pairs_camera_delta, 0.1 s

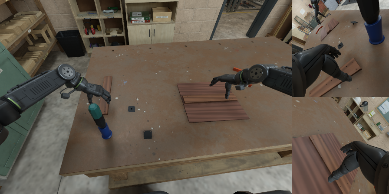R 368 -33 663, 0 65 76, -46 -67 58, 81, tips 13 -10 103, 18 89 104, 3 90 105, -11 90 102, -24 88 86. L -229 27 656, 1 66 75, -100 7 -5, 72, tips 13 3 105, 17 -81 105, 3 -82 106, -11 -82 102, -24 -82 89. Base. Camera 583, 0 -65 -76

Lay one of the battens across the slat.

R: position x=+0 y=+0 z=+0 thumb thumb_x=+0 thumb_y=+0 thumb_z=+0 | L: position x=-1 y=+8 z=+8 rotation rx=+0.0 ry=+0.0 rz=+0.4 grip=+1 thumb thumb_x=+0 thumb_y=+1 thumb_z=+0 index index_x=+0 index_y=+0 index_z=+0 middle middle_x=+0 middle_y=-1 middle_z=+0 ring ring_x=+0 ring_y=-1 ring_z=+0 little little_x=+0 little_y=+0 little_z=+0 | base forward=+0 left=+0 turn_left=+0.0
